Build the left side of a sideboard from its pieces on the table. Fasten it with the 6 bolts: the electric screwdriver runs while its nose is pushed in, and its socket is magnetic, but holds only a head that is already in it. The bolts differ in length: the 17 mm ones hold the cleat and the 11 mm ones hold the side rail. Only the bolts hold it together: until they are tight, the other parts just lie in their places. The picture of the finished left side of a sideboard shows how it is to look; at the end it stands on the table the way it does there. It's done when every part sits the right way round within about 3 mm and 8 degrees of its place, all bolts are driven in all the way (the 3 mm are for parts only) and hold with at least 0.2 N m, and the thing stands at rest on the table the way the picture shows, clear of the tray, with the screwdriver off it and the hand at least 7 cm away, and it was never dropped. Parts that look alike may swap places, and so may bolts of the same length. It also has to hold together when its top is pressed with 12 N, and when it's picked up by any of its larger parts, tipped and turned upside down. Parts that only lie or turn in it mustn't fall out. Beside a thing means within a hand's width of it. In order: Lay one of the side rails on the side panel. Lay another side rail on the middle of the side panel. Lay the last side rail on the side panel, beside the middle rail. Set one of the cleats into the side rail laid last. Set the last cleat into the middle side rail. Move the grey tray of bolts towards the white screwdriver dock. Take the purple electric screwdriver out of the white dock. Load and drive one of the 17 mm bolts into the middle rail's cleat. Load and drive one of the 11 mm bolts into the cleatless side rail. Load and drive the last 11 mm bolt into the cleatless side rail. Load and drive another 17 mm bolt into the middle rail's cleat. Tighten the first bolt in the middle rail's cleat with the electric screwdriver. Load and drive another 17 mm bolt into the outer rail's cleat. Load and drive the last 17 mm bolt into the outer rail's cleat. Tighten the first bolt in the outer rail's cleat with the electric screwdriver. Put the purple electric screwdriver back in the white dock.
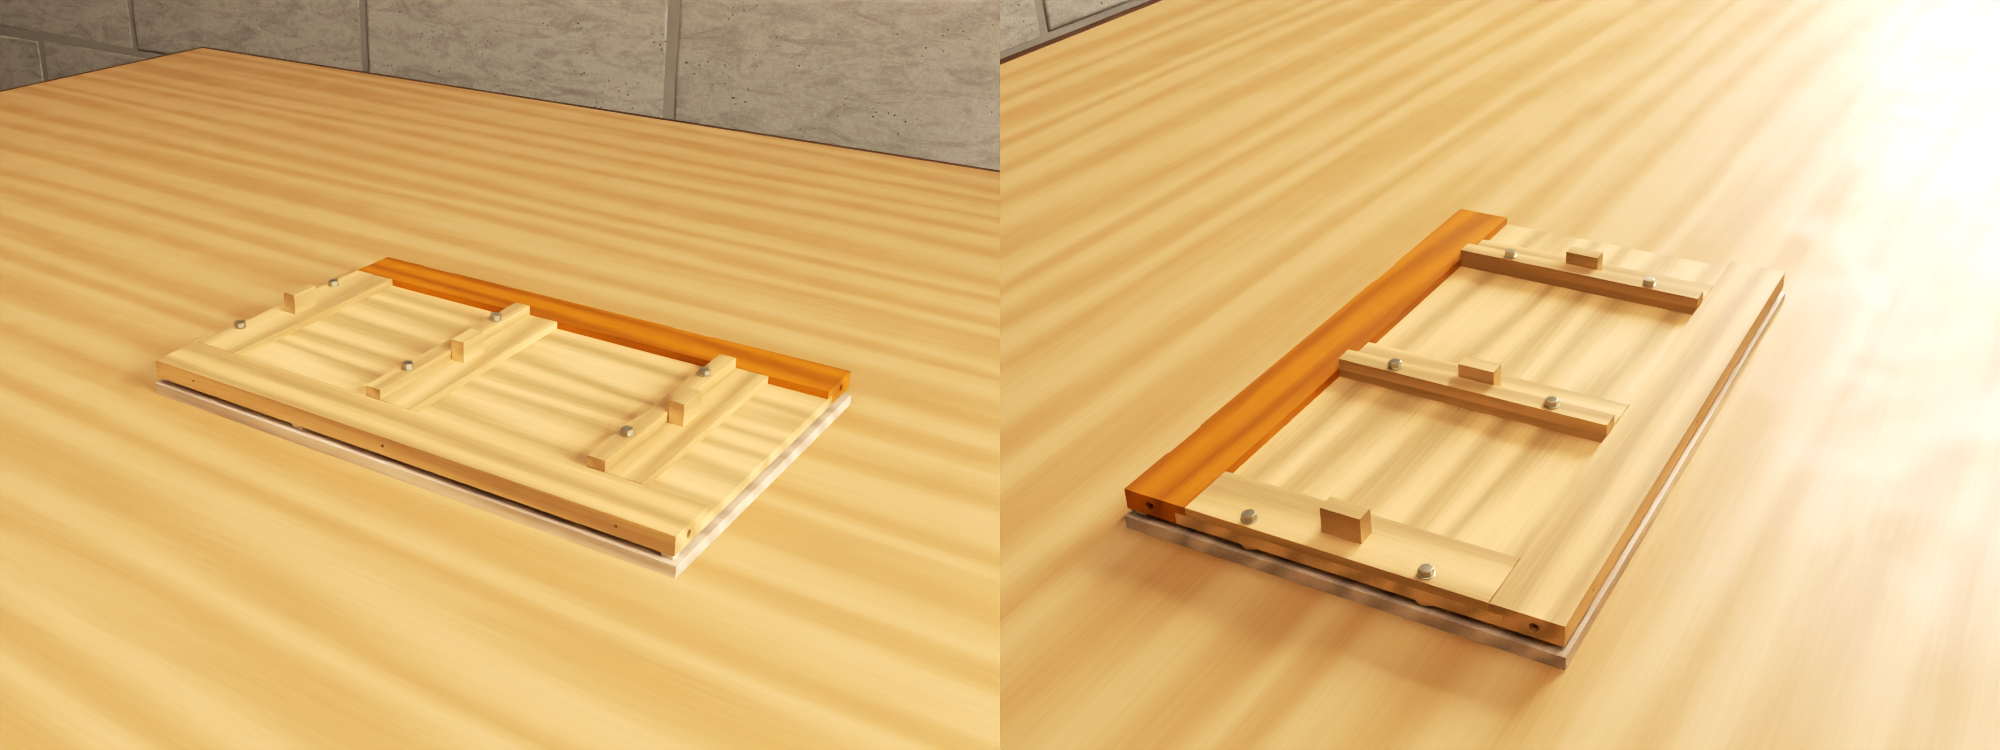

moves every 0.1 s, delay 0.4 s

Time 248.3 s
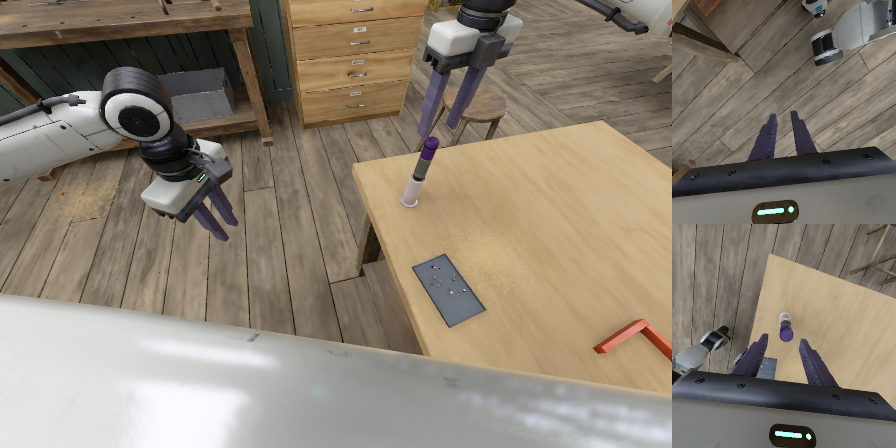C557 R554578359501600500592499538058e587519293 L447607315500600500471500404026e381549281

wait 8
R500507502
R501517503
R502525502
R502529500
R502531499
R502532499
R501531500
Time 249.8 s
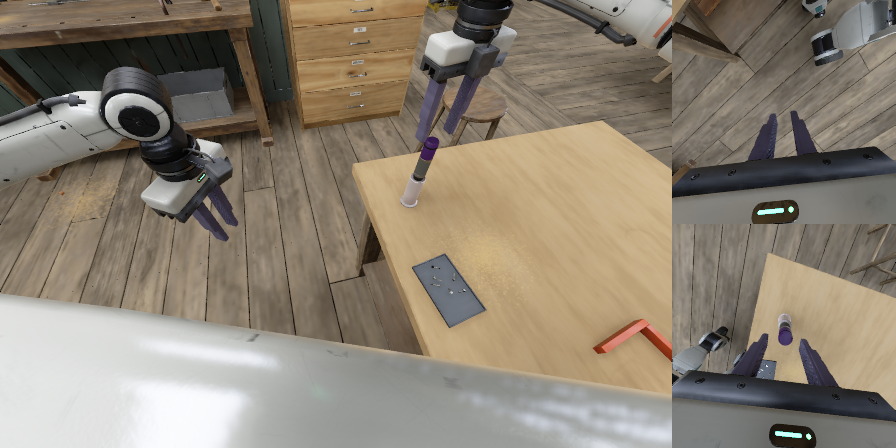C557 R554584360501600500592499538058e587522293 L447607315500600500471500404026e381549281

R500529502
R499522502
R500516500
R500512500
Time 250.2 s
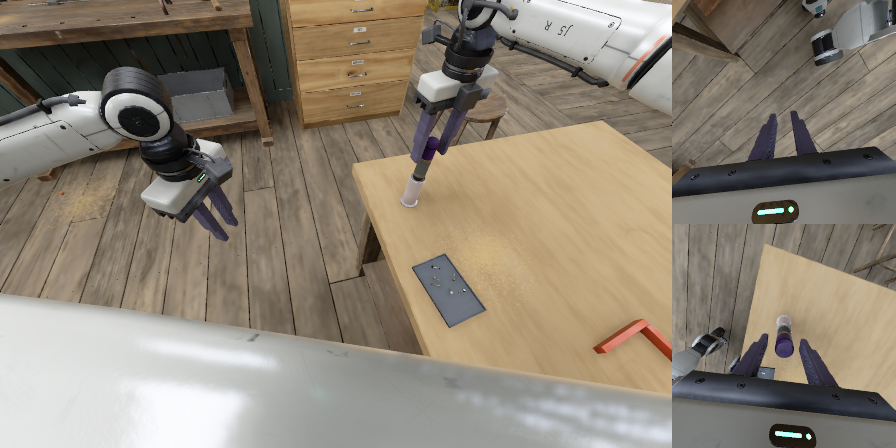C557 R555598359501600500592499538058e589529293 L447607315500600500471500404026e381549281

R500510499
R500506499
hold
R500500500
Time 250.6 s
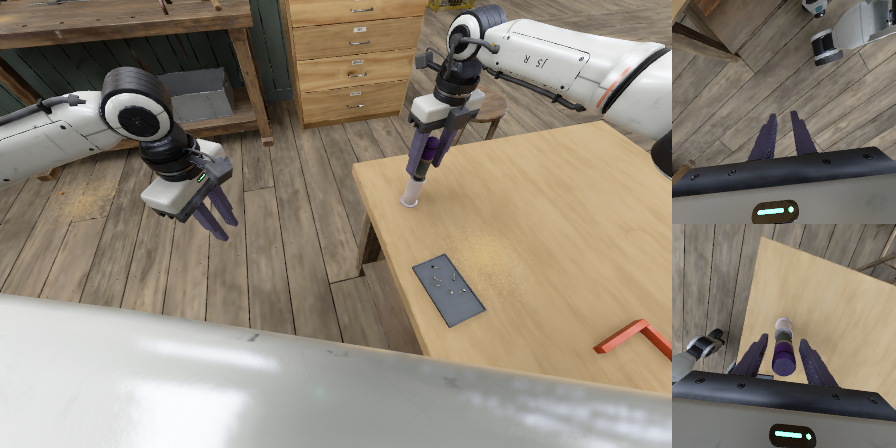C556 R555606360501600500592499538058e589533294 L447607315500600500471500404026e381549281

hold
hold
hold
hold
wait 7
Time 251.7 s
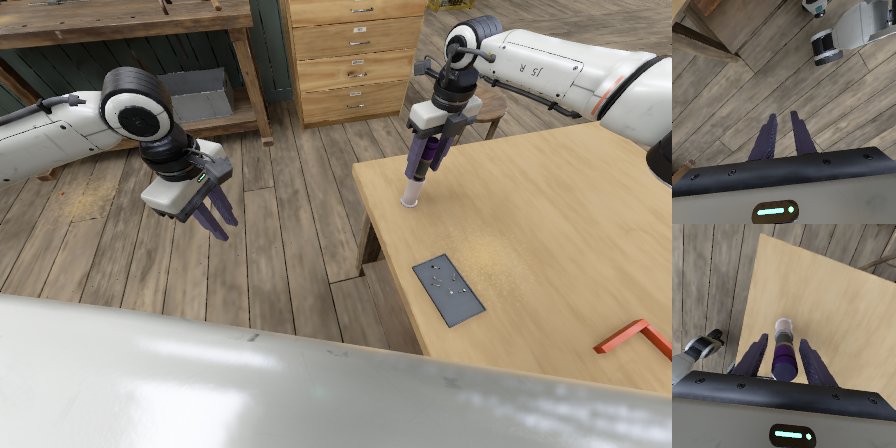C557 R555608360501600500592499538058e589534294 L447607315500600500471500404026e381549281

hold
hold
R500500500500500500460
R500500500500500500460
R500500500500500500460
hold
R500500500500500500462
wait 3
R500498500
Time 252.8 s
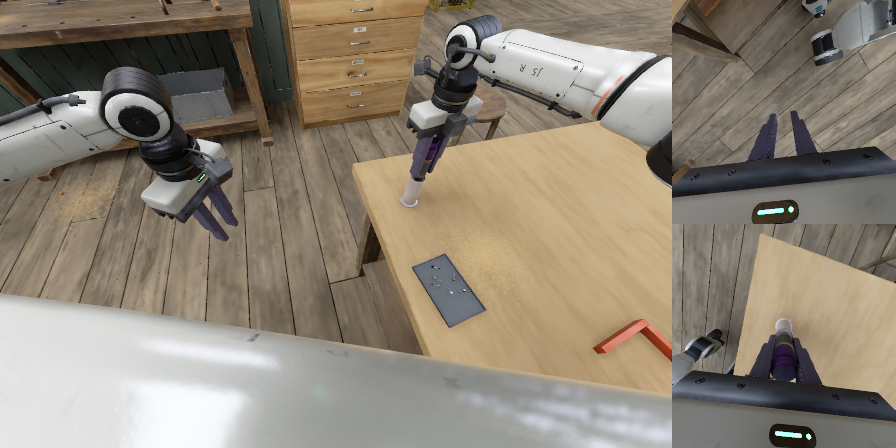C557 R555608360501600500592499538029e589534294 L447607315500600500471500404026e381549281

R500491500
R500481500
R500472500
R500470500
R499469500
R499469499
R499467500
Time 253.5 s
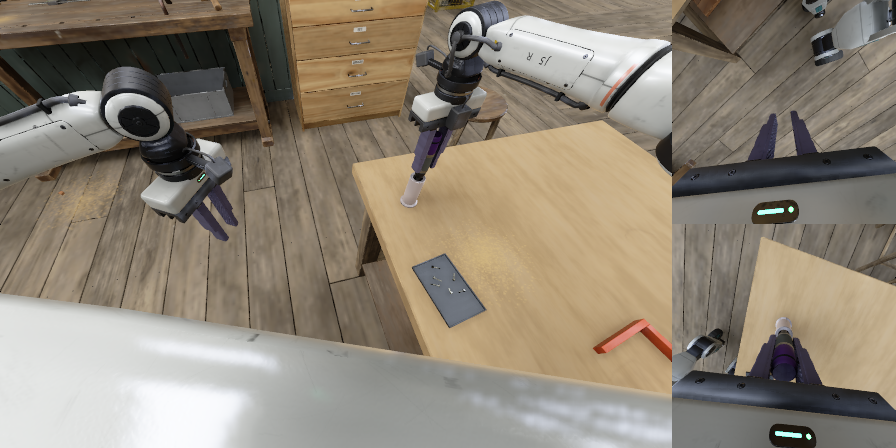C557 R555601359501600500592499538029e589531293 L447607315500600500471500404026e381549281

R500467501
R500470501
R501474501
R500480500
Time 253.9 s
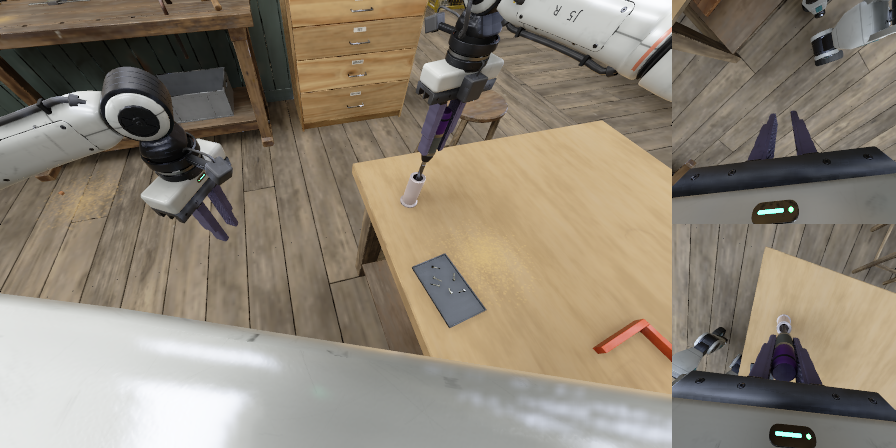C557 R555587359501600500592499538029e588524293 L447607315500600500471500404026e381549281

R499486500
hold
hold
hold
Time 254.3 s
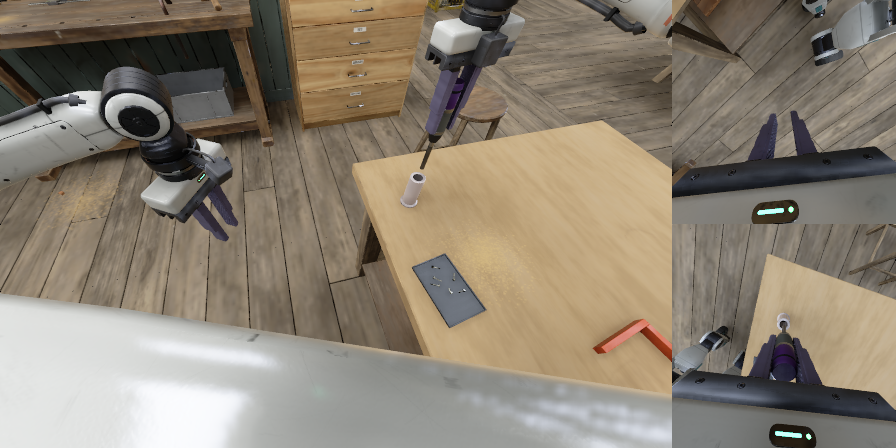C557 R555576360501600500592500538029e586519293 L447607315500600500471500404026e381549281

R500499500
hold
hold
hold
hold
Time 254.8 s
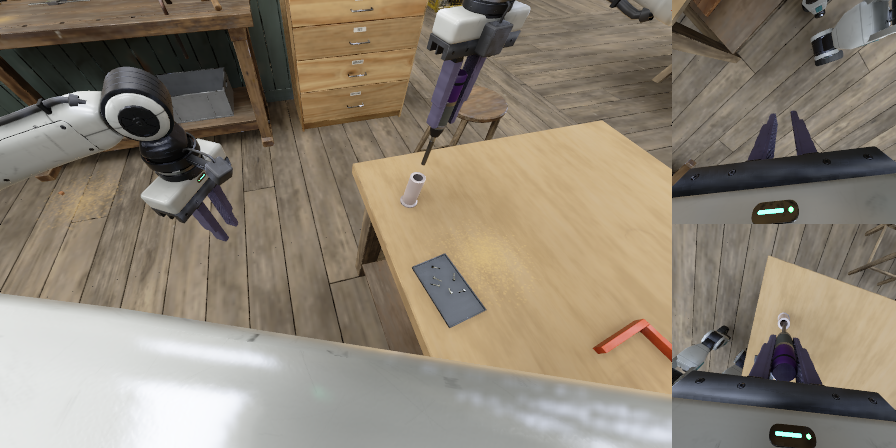C557 R555574360501600500592499538029e586518293 L447607315500600500471500404026e381549281

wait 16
R501499499
R503500492e511496495
R507500483
R511500473
R514500466
R515501461
R515500457
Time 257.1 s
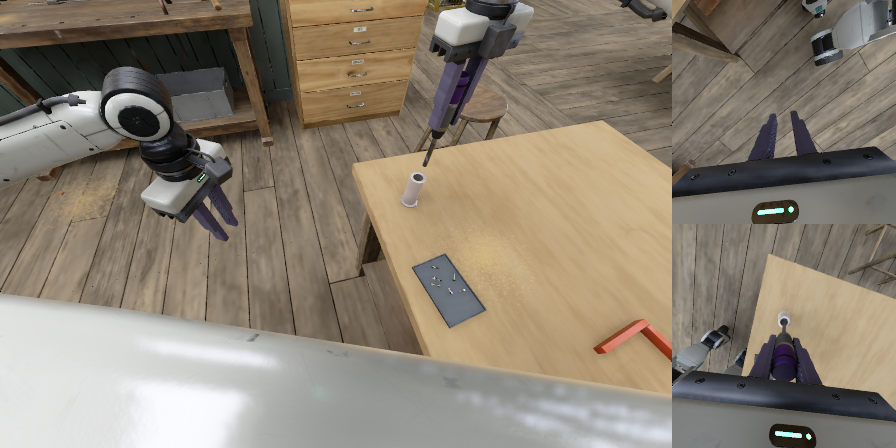C557 R556574356501600500592499538029e591517291 L447607315500600500471500404026e381549281

R516499454
R518498453
R520499453
R521500453
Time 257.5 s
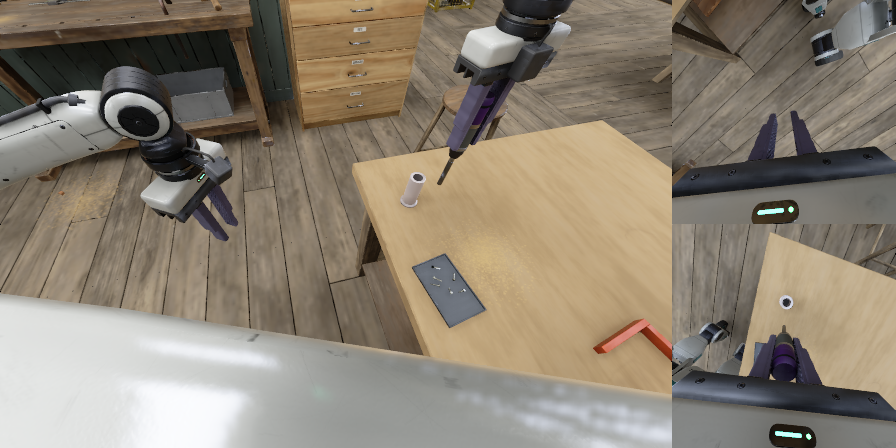C557 R563575340501600501592499538029e608517281 L447607315500600500471500404026e381549281

R521500454
R519500457e523503464
R516501463
R512501470
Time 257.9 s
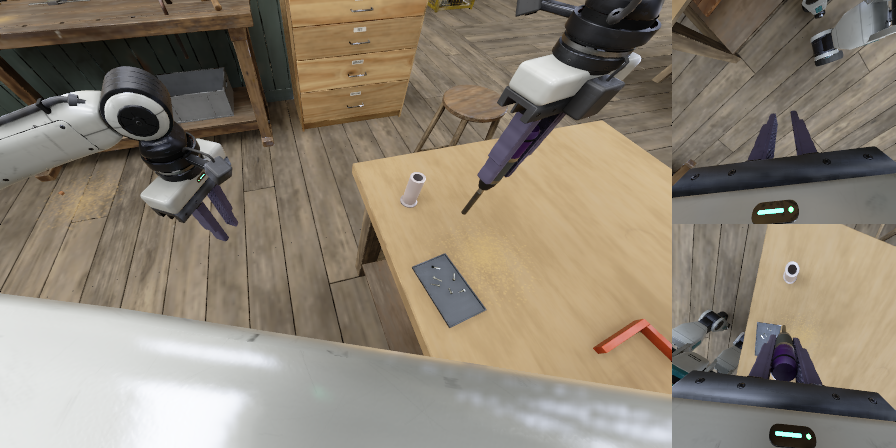C557 R572575319501600501592499538029e624519266 L447607315500600500471500404026e381549281

R508500478
R505499485
R502499492
hold
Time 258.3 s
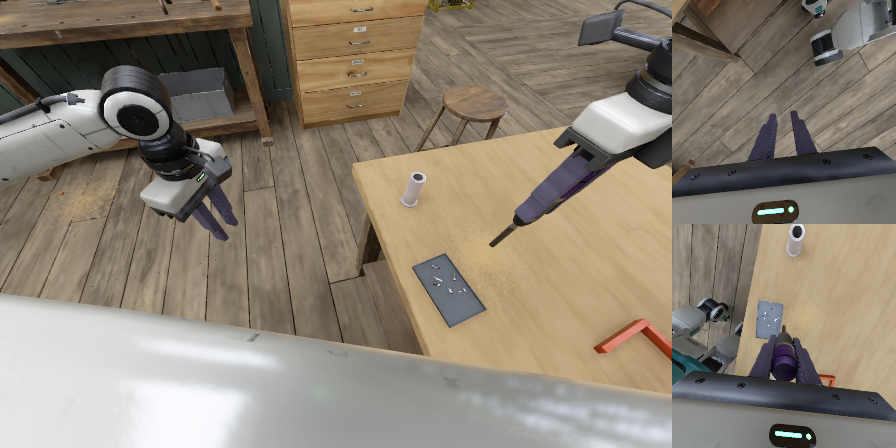C557 R579575302500600501592499538029e632520251 L447607315500600500471500404026e381549281

hold
hold
hold
B500500499
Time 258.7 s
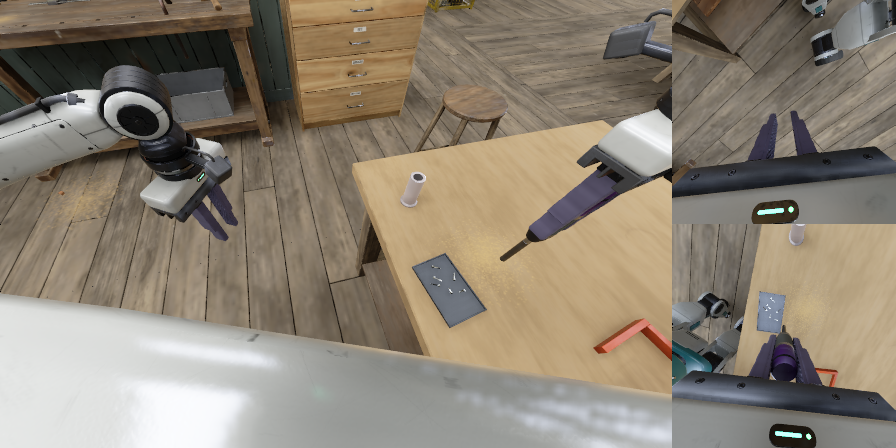C557 R580575298501600500592499538029e634521248 L447607315500600500471500404026e381549281

R502499499 L502500501 B500500493
R505499496500502500500 L506500503500502500500 B500500484
R509500491500503501500 L510500505500503500500 B500500473
R511500489500504501500 L513500506500504500500 B500500464
R511499488500504500500 L515500506500504500500 B500500456
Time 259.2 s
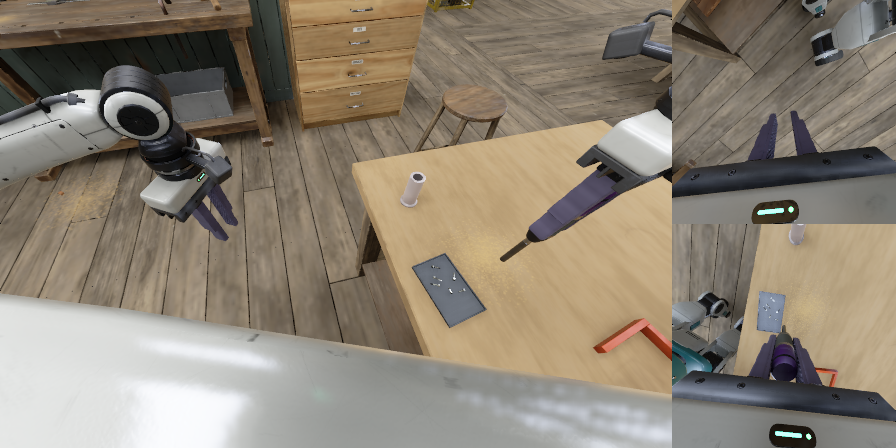C557 R581575298501600500592499538029e634521248 L447607315500600500471500404026e381549281

R510499489500504500500 L514500506500504500500 B500500449
R509499490500504500500 L512500506500504500500 B500500442
R509499490500503500500 L512499505500503500500 B500500435
R508499490500503499500 L511499505501503500500 B500500430
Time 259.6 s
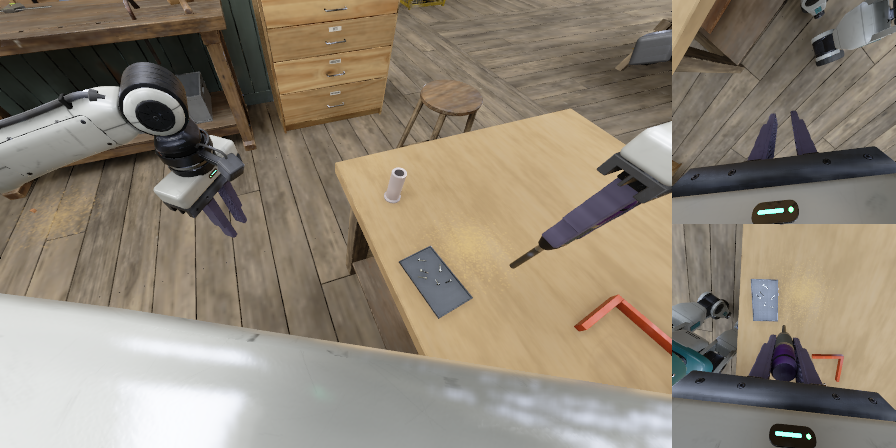C557 R585576294500600500594500533029e636523242 L453607318500600500465500406026e386551286

R506499492 L510500504 B500500426
R504499494499502500500 L507500503500502500500 B500500424
R504499495 L505500502 B500500422
R503499496500501500500 L504500501500501500500 B500500422
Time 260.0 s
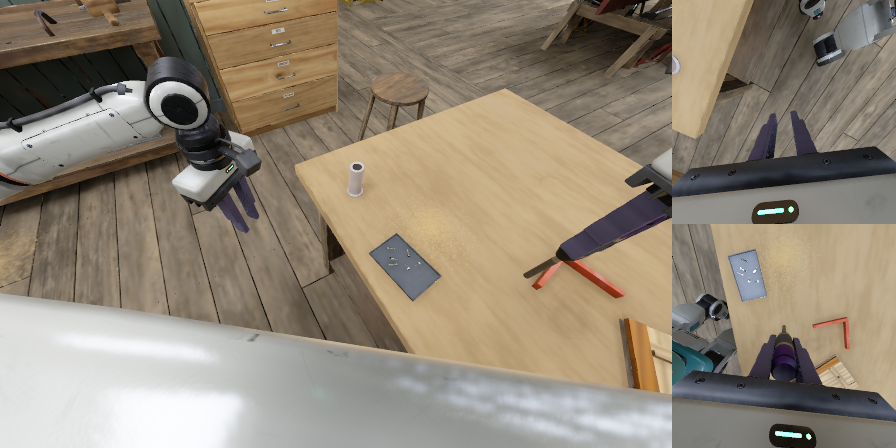C557 R589576289500600500596500528029e638525236 L458607320500600500460500408026e390552291

B500500423
B500500425
R499499502 L498500500 B500500427
R498499503500499500500 L496500499501499500500 B500500432
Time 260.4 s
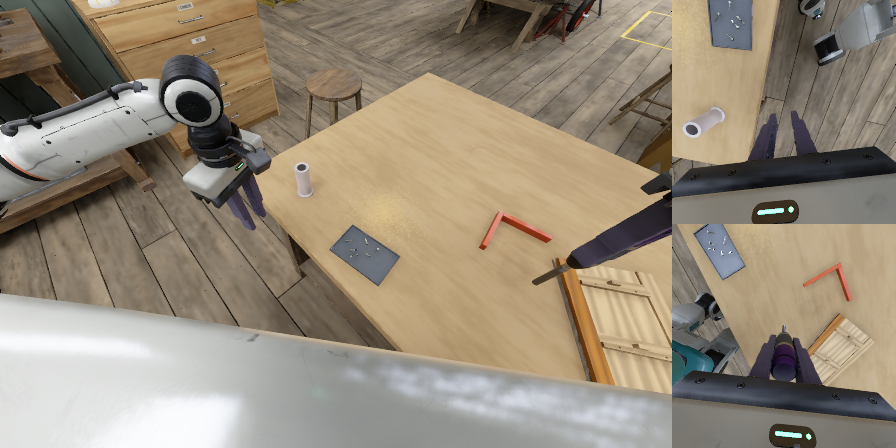C557 R591576287500600500597500526029e639526233 L460607321500600500458500409026e393553293

R496499504 L494500497501498500500e494495495 B500500438
R494499506500498500500 L492500496500498500500 B500500444
R493499508500497500500 L490500496500498500500 B500500451
R492500509500497500500 L489500496500497500500 B500500459
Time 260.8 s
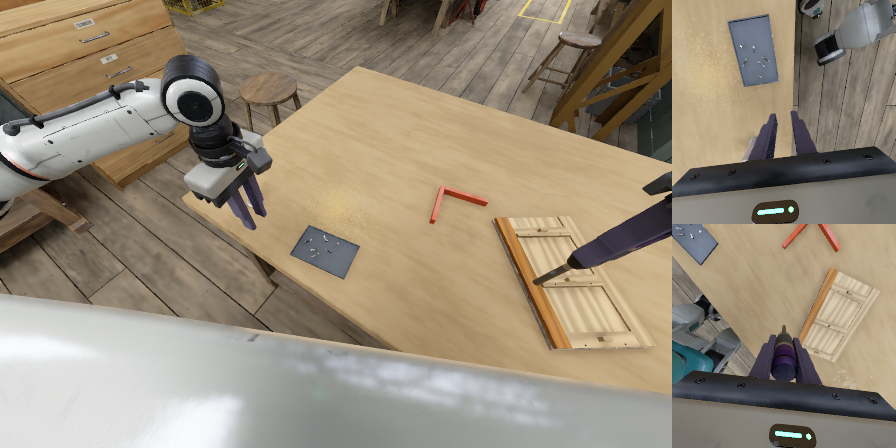C557 R590576288500600500597500526029e638526233 L460607321500600500459500409026e392552292

R491499510500497500500 L488500495500496500500 B500500468
R490499511500496500500 L487500494500496499500 B500500477
R489499512500496500500 L486500494500496499500 B500500487
R489499512500496500500 L485500493500496500500
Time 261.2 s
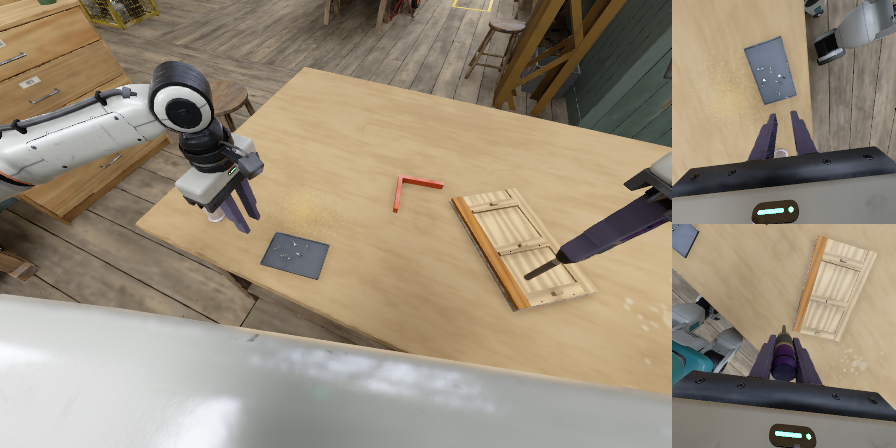C557 R587576291500600500595500530029e637525238 L456607319500600501462500407026e388552289

R489499511501496500500 L486500493500497500500
R492499508501497500500 L490500495500498500500
R496499504 L495500497
L499500499499499500500
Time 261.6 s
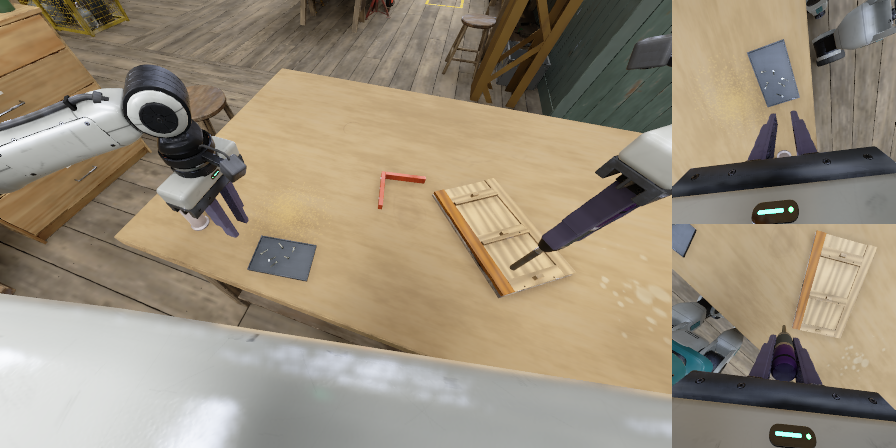C557 R583576296500600500593500535029e635523245 L450608317500600501468501405026e383550283

hold
R500499500 L500500500
hold
hold
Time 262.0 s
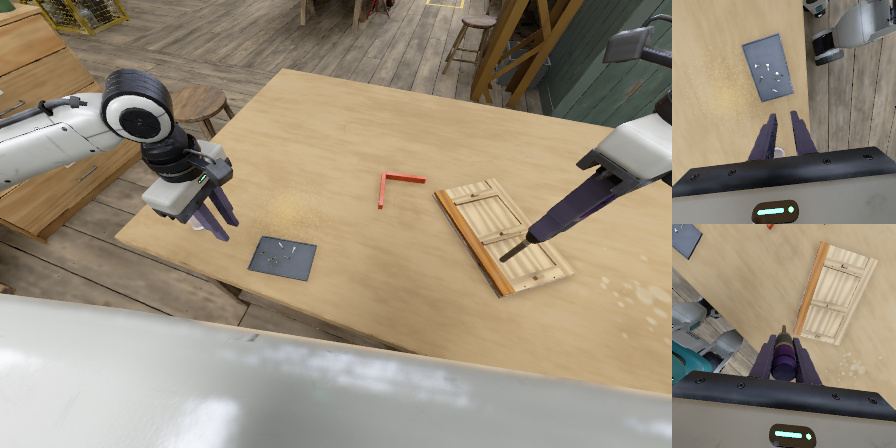C557 R581576298500600500593500538029e634523248 L447608315500600500470500405026e381549281

R499499500 L499500500
R500499500 L500500500
hold
hold
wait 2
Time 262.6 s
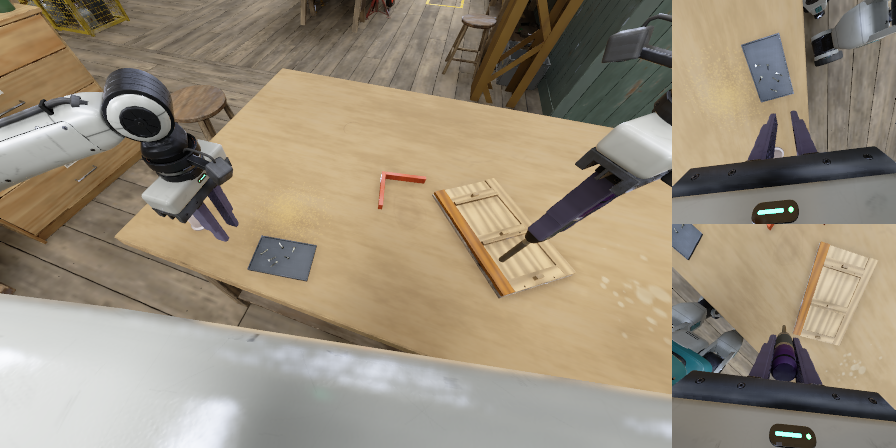C557 R580576298500600500592500538029e634522248 L447608315500600500470500404026e381549281

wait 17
L504503500500500500540
L512507500500500500540
L522512500500500500540
L532516499500500500540
L535517497501500500540
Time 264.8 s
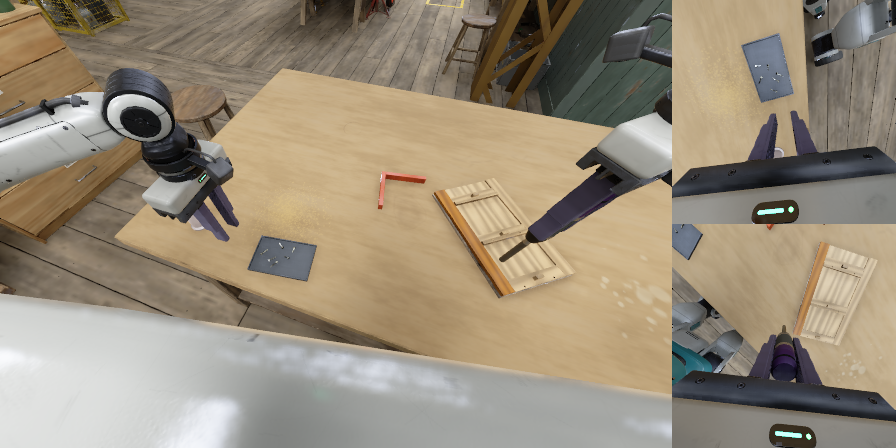C557 R581576298500600500593500538029e634523248 L447608315500600500470500404026e381550281

L530516497501500500540
L521515499500500499540
L510515501500500499540
L503511500501500500540
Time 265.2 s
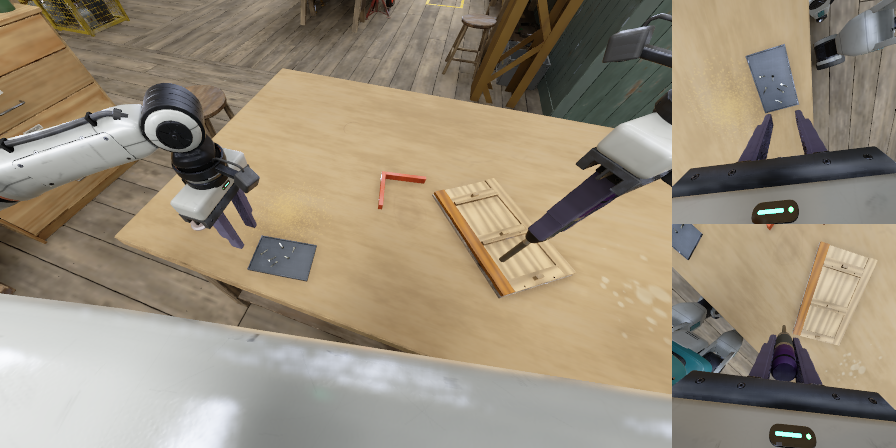C557 R581576298500600500593500538029e634522248 L459614315500600500470500404064e390556289

L500505500501500500523
hold
hold
hold
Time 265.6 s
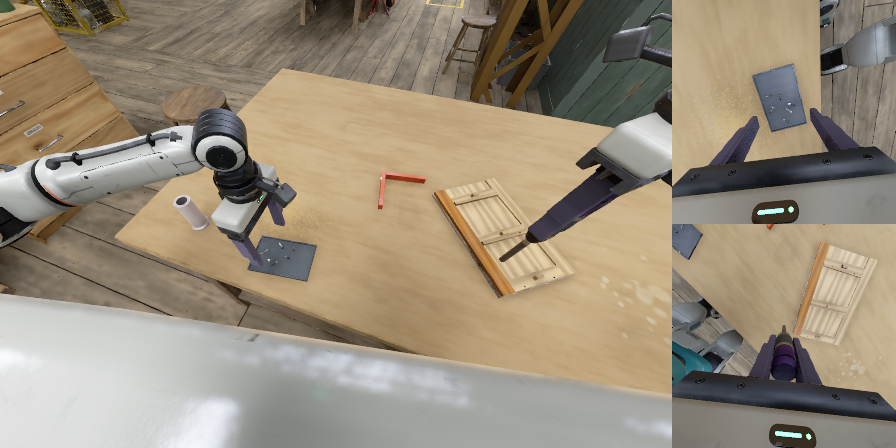C557 R581576298500600500593500538029e634522248 L466620315500600500471500404106e395560292

hold
hold
hold
hold
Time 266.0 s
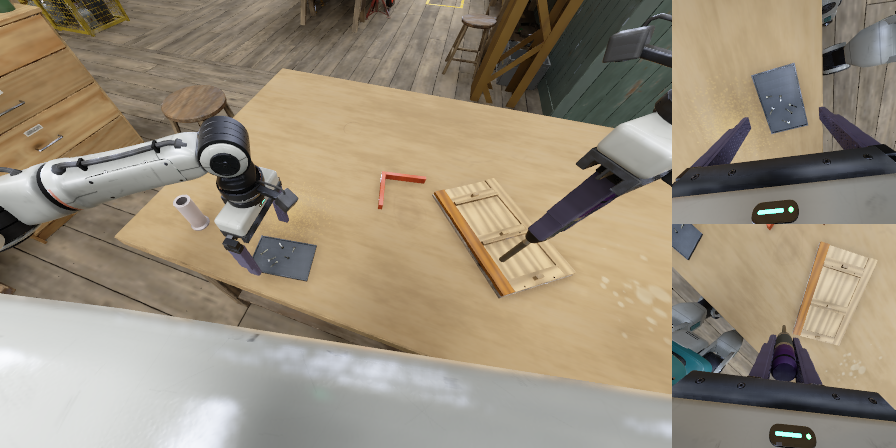C557 R581576298500600500593500538029e634523248 L466621315500600501471501404128e395560292

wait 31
L500500500500501500460
L500501500500507500460
L499502500500514500460
L497503501500523500500
L496505502500530500500
L496506503500534500460e497494500
L495506504500536500460
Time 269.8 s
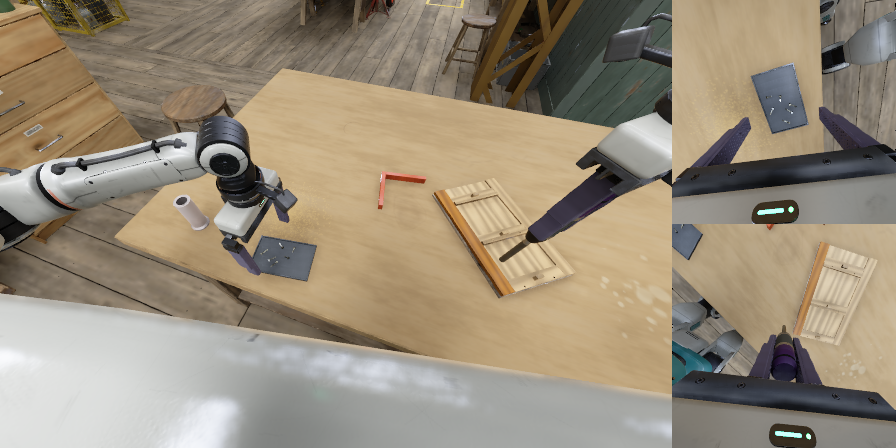C557 R581576298500600500593500538029e634523248 L466621315500600501463501407128e395560292

L495506503500536501460
L496505503500536501460
L496505503500537500500
L496505503499537500500
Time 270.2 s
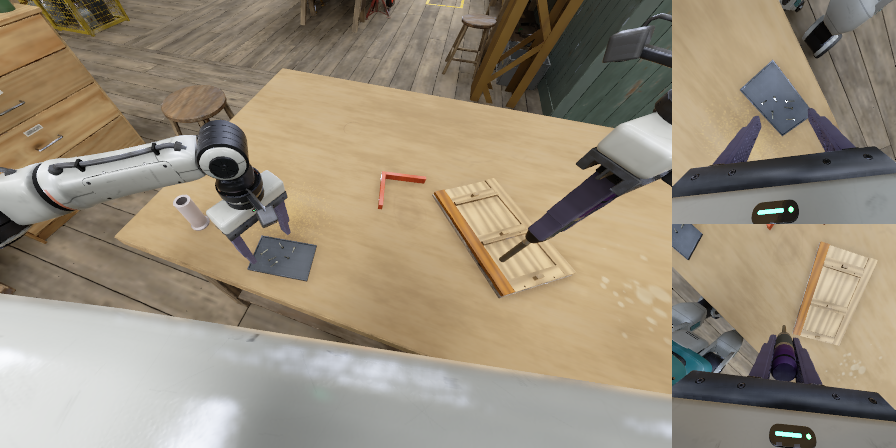C557 R581576298500600500593500538029e634523248 L464623316500600501425501434088e393558291

L495505503500536500500
L495504503500536500500e497494499
L495504502500536500460
L496505502500535500461
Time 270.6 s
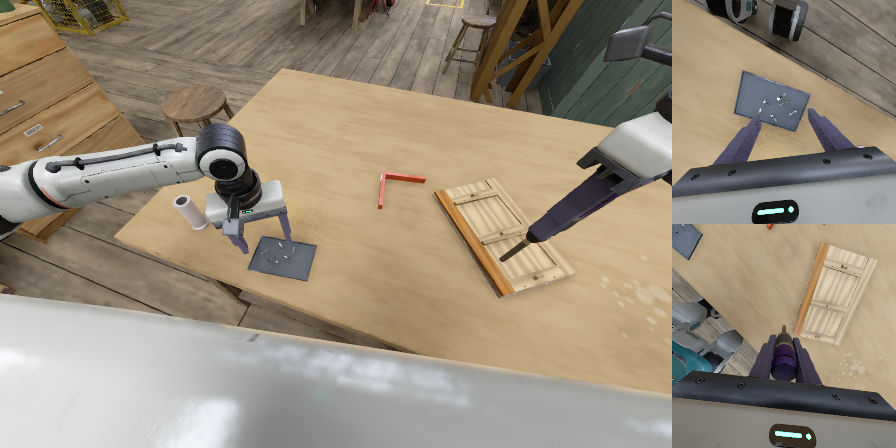C557 R581576298500600500593500538029e634522248 L461626317500600500401500485088e392557291

L497505501500532500500
L499504501500527500500
L499504500500520500500
L500504500500513500500
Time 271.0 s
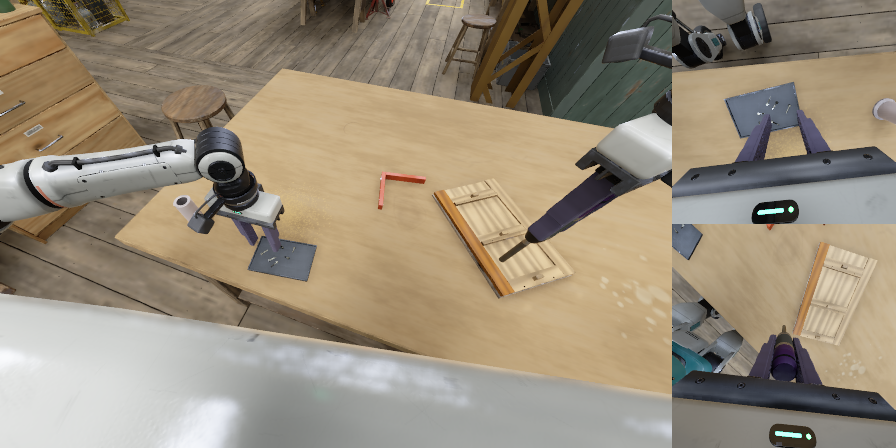C557 R581577298500600500593500538029e634523248 L459628319500600500408500539048e391555290

L500503500500506500500
hold
hold
L500500499
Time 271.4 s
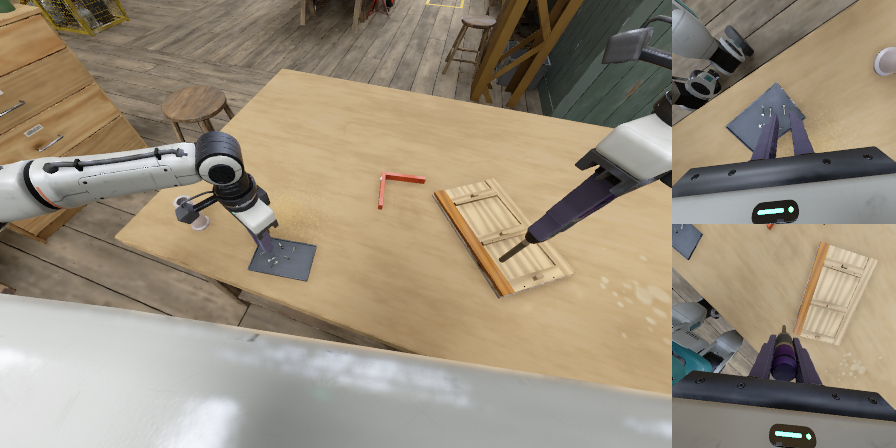C557 R581577298500600500593500538029e634523248 L458630320500600500429500570009e391555290

hold
hold
hold
hold
hold
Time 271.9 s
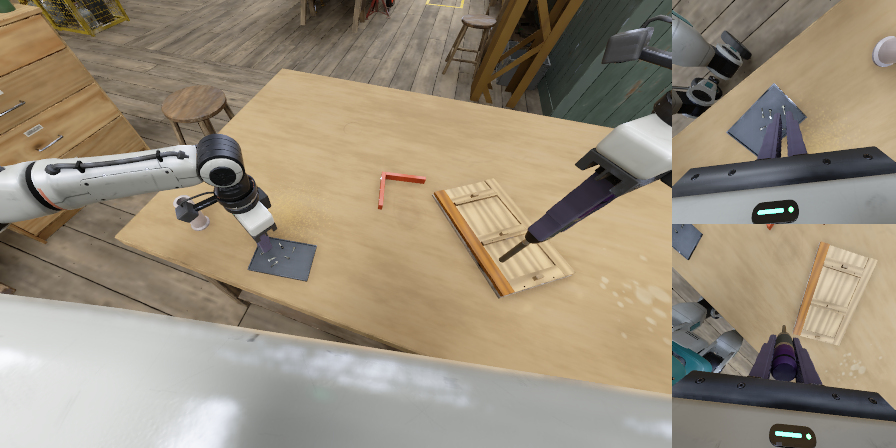C557 R581577298500600500593500538029e634523248 L458631320500600500431500572009e391555290

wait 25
L500501500
L500503501
L500505501
L499506501500499500500
L499506501
L500505500
L500505500
L500505500
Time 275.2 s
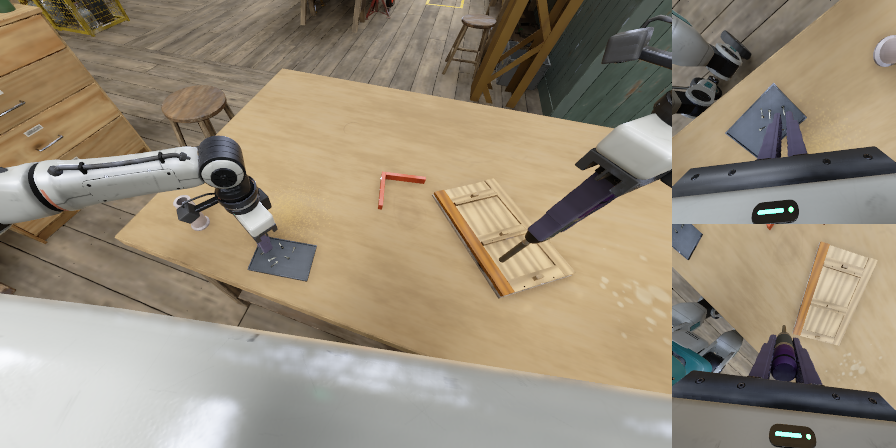C557 R581577298500600500593500538029e634523248 L458632320500600499431500572009e391556290

L500506499
L501505500
L501503501
L500502500
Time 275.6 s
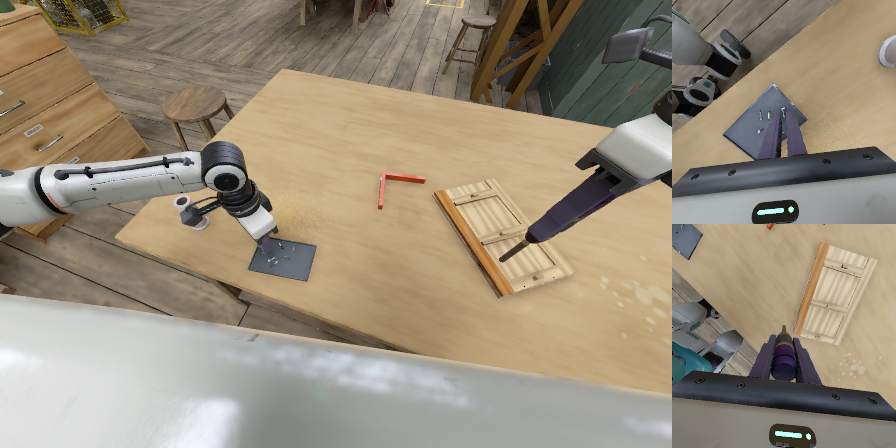C557 R581577298500600500593500538029e634523248 L458635320500600500430500572009e391557290

L499502500
L499502500
L500500500
hold
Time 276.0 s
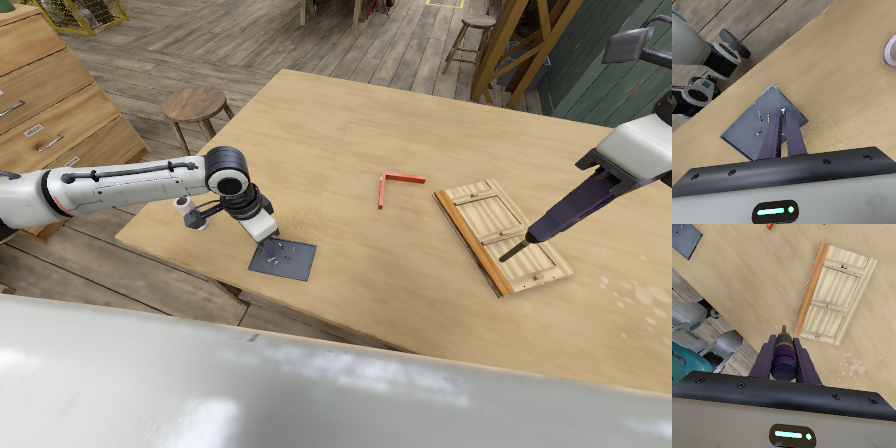C557 R581577298500600500593500538029e634523248 L458637320500600500430500572009e392558290

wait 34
L499500500
hold
L500500500500500500491
hold
hold
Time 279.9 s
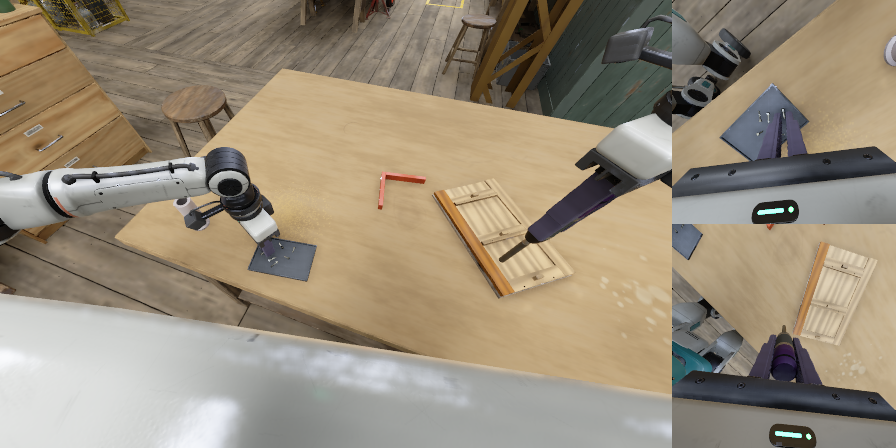C557 R581577298500600500593500538029e634523248 L458637320500600500430500572009e392558290

hold
hold
hold
hold
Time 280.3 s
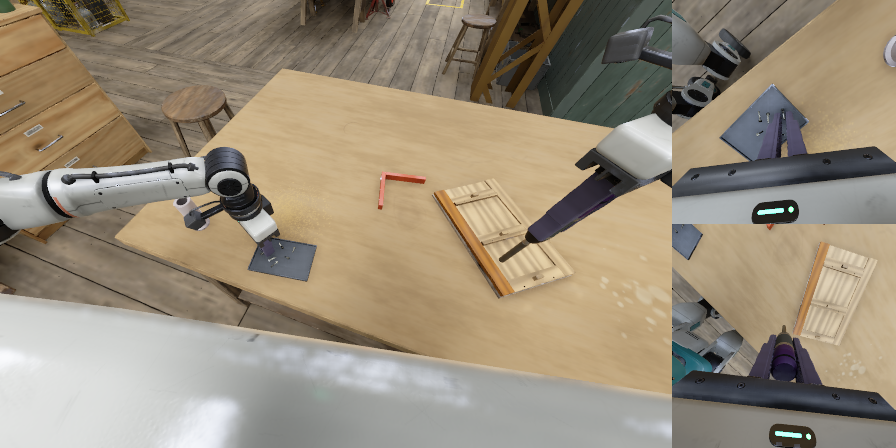C557 R581577298500600500593500538029e634523248 L458637320500600500430500572001e392558290

hold
L500499500
R498501501501501503500 L500492500500498499500
R496504503503503507500 L502483500499495498500
R495509505505505512500 L512481499497486494500
R494514508506507516500 L523484499494477490500
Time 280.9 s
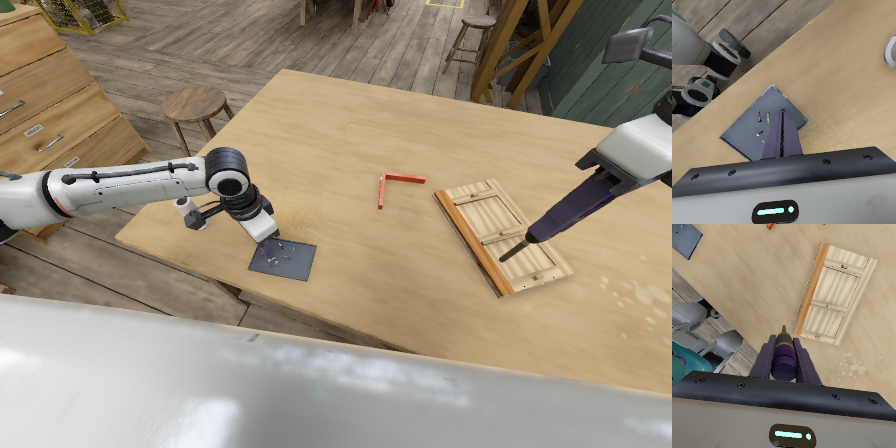C557 R581577298500600500593500538029e634523248 L458637320500600500430500572002e392558290

R492519510506508520500 L536491498491473489500
R490523511507509522500 L547498498490472489500
R490524511506509522500 L550502498489472489500
R490522509505507520500 L550502497487472489500e518514508
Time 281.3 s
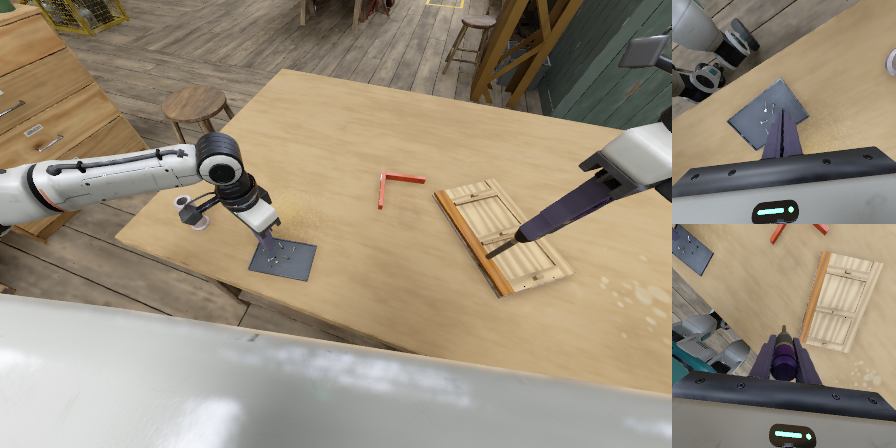C556 R578581301483598507594514531029e637527240 L463630320509599496417510555002e391557290

R492518508504506517500 L551501498486472490500
R494516506503505514500 L552501500485473491500
R495512505502503508500 L553502499483473491500
R496508503501501503500 L553504498482474492500
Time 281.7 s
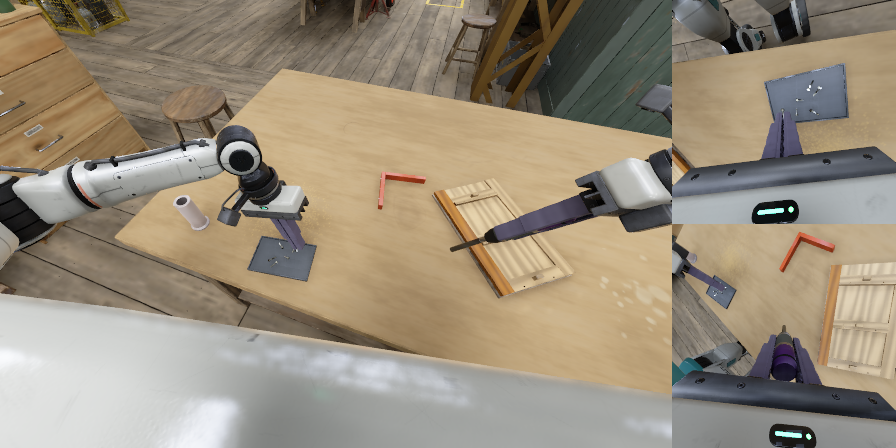C556 R574592305454587519588542523029e640534227 L485629318529595487406531512002e399563294

R496504502 L551503500481475492500
L548501501480476493500
L548498500478477493500e527514501
L548497498477478494500
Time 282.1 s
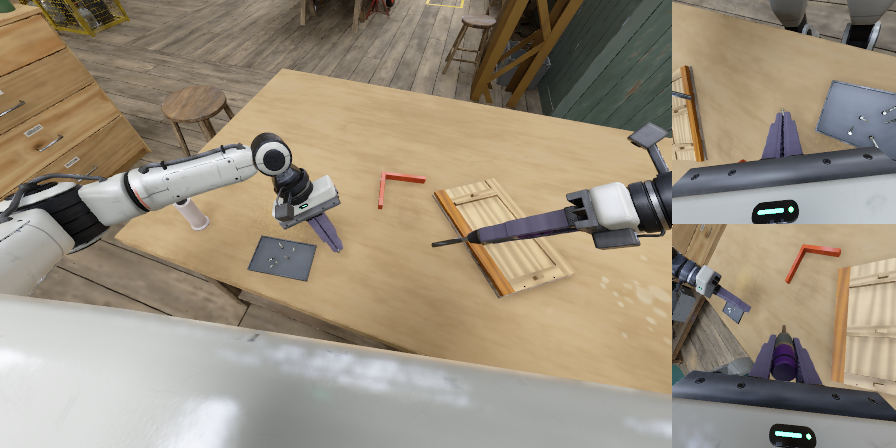C557 R571598307443579524582553520029e640535224 L509630318548585479415539464002e412571297

L547498497477480495500
L544498497478481495500
L536495497480484496500
L527491498483488497500
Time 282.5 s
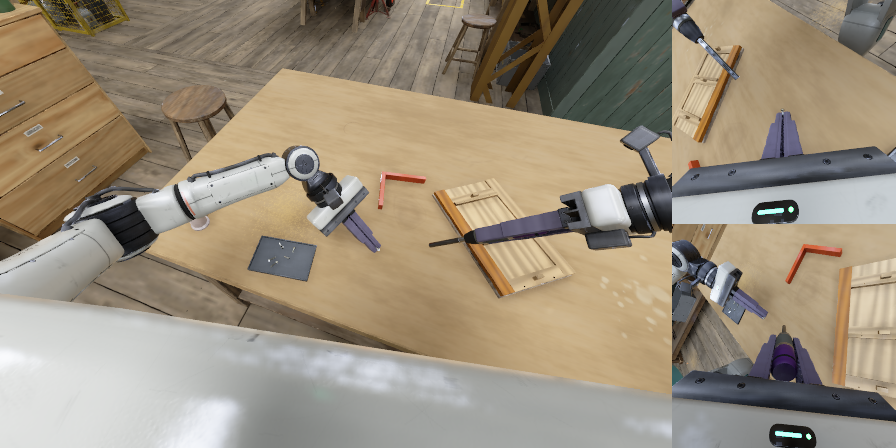C557 R571598307443579524582553520029e640536224 L531630318565571472439527426002e425578298

L517489497489493498500
L510489498495497499500
L504493499
hold
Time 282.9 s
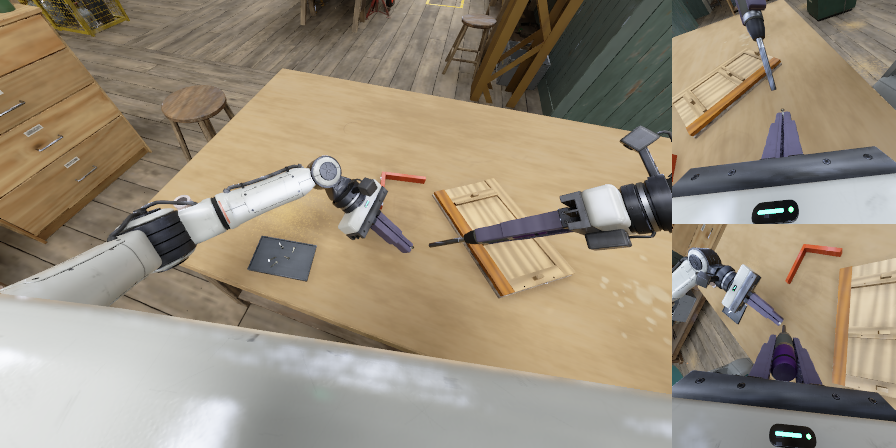C557 R571598307443579524582553520029e640536224 L548627317576557469460503409002e436584296

hold
hold
hold
hold
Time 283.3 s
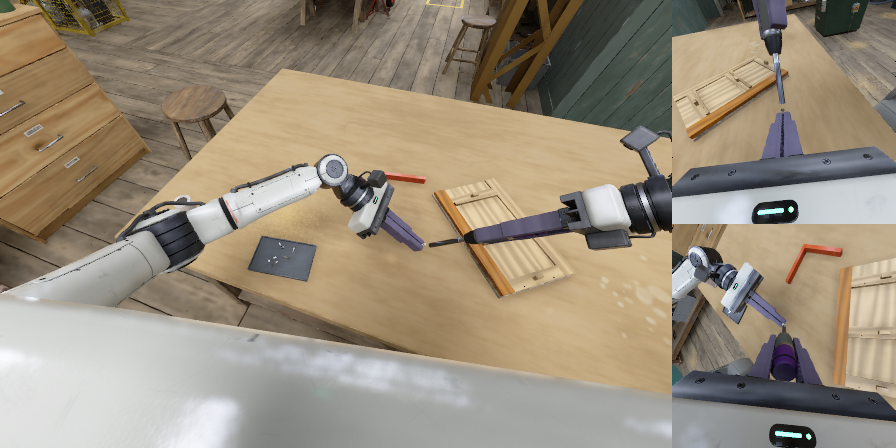C557 R571598307443579524582553520029e640536224 L550624316577555468462500407002e437583296

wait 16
L501500499
L503499497
L505498496500500499500
L504497498
L503496499
L503496500
L503497499
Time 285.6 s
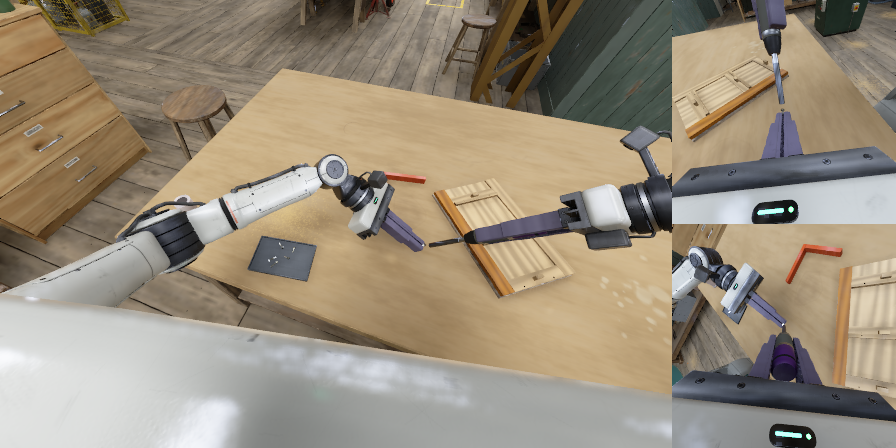C557 R571598307443579524582553520029e640536224 L551624315577555468462500407002e437584296

L503498498
R500499499 L504498498
L504499498
R499500500 L503500498500500500500
